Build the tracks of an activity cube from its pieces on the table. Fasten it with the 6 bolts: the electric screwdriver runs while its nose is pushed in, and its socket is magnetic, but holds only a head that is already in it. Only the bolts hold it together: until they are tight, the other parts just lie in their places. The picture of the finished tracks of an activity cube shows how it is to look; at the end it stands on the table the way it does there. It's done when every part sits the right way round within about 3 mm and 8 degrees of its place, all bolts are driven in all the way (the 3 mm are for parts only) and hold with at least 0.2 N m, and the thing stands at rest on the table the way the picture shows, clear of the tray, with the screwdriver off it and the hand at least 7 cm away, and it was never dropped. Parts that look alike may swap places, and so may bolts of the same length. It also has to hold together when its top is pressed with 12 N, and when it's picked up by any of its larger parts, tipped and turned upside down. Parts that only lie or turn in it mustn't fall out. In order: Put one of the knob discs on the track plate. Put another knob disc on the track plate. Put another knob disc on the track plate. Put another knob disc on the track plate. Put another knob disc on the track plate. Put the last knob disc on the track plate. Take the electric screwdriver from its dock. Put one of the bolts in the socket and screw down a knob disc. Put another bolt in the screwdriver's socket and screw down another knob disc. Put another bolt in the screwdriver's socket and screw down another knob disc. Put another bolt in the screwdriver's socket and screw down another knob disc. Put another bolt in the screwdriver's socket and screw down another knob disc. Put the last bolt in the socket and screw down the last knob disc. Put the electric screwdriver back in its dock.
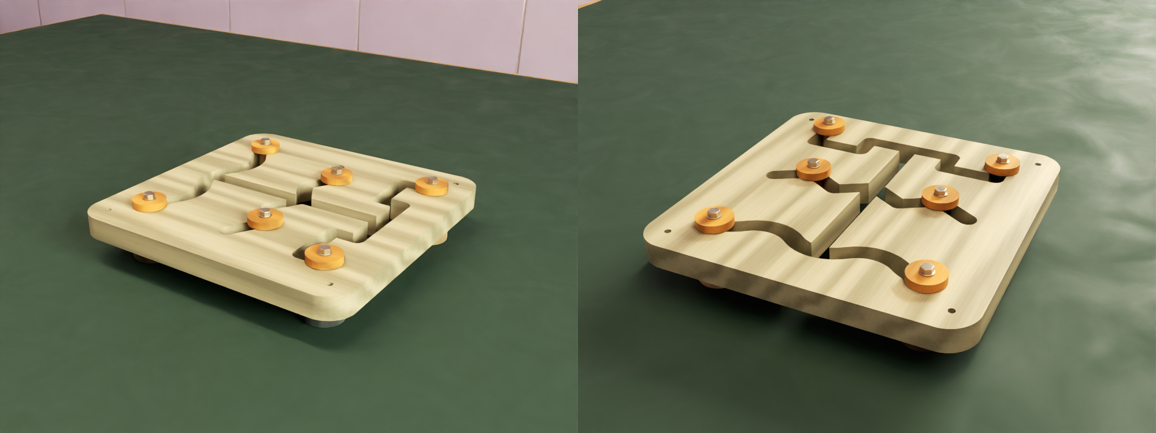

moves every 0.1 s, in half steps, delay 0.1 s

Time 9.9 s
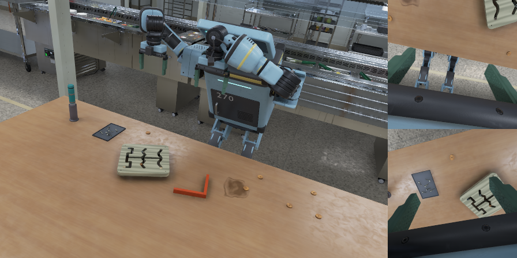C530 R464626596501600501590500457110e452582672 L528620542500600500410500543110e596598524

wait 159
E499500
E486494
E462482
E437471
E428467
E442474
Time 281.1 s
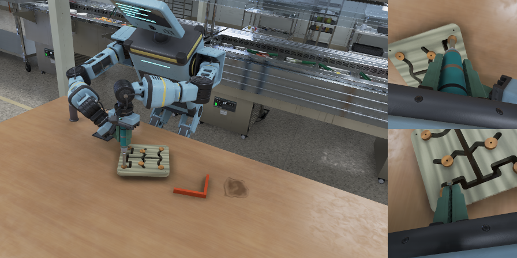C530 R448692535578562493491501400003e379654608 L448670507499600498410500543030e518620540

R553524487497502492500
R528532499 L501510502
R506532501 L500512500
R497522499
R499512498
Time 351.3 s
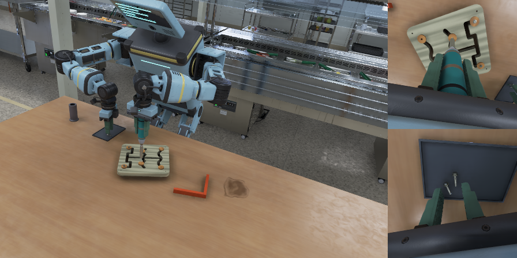C530 R416704580499600501514499599030e353636625 L464663513500600500410500543030e537618539

R500510500500494500500
R500510500500494500500
R501512502500492500500
R501510502500492500500
R501508502500494500500
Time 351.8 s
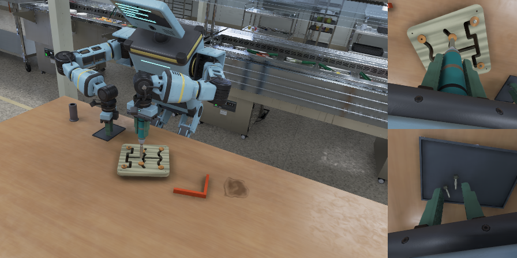C530 R416707581499600501507499600030e354637624 L464663513500600500410500543030e537618539

R501506504500496500500
R502502506
R502500506
R500500507
R501502509
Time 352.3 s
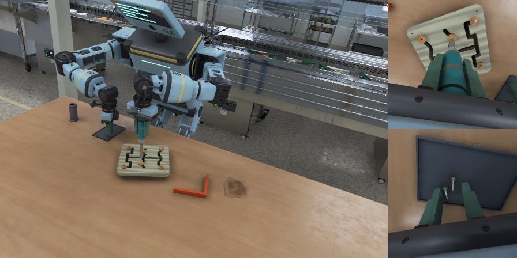C530 R416708582499600501505499600030e353638625 L464663513500600500410500543030e537618539

R501500509
R500500507
hold
hold
hold
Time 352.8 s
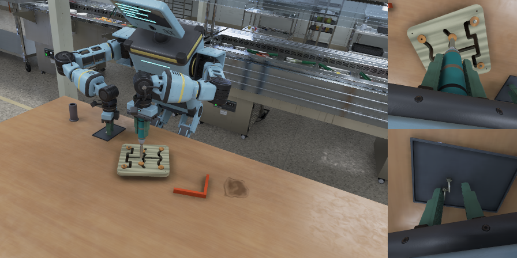C530 R416708583499600501505499600030e353638626 L464663513500600500410500543030e537618539

hold
hold
hold
hold
hold
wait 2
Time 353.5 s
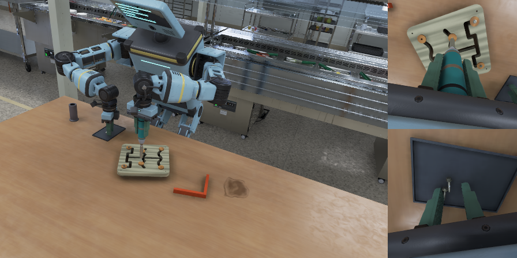C530 R416708583499600501505499600030e353638626 L464663513500600500410500543030e537618539

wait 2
R500500500500500500482
R502494499
R502488496500502500500
R503486491500516500500
R504488488500534500500
